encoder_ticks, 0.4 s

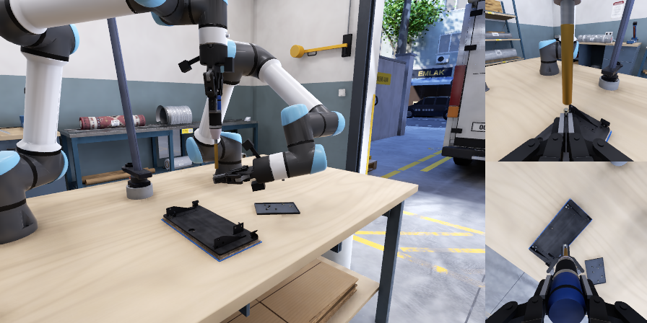R joints 39 14 71 85 89 -1, 432 63 369, -1 0 -100, -64 77 1, 35. L joints 6 32 92 54 45 14, 446 73 153, -74 -63 -24, -65 76 0, 2. Camera 1067 -408 379, -72 66 -22, 67 74 0
2496,2210,2851,3010,3064,2041,35,2118,2411,3097,2658,2563,2206,2

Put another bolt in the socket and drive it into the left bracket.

2496,2193,2897,3040,3064,2041,26,2118,2411,3097,2659,2563,2207,0
